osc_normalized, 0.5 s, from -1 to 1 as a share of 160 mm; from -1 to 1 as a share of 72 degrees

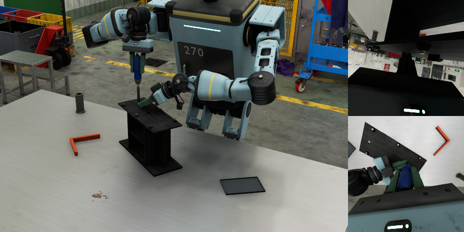R 414 -136 353, 13 3 -99, 23 -97 0, 29. L 408 -124 205, 22 -81 -55, 97 26 0, 2. Base. Camera 1841 858 966, -78 -45 -42, -50 86 1

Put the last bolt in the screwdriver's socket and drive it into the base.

[-0.003, 0.000, -0.016, 0.000, 0.000, 0.000, 0.99, 0.000, 0.000, 0.000, 0.000, 0.000, 0.000, 0.95, 0.000, 0.000, 0.000]
